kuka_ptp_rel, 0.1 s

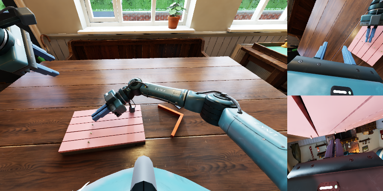R joints 70 3 -86 65 -42 58 -82, 401 196 75, -47 80 -38, -86 -50 0, 6. L joints 94 76 -63 124 -97 83 -22, 452 298 277, 63 -11 -77, -74 -38 -56, 48. Torso joints 276. Base. Head 0 42. Camera 113 0 451, 74 0 -67, 0 -100 0

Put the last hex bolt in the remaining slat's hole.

R: GRIP(0.2)
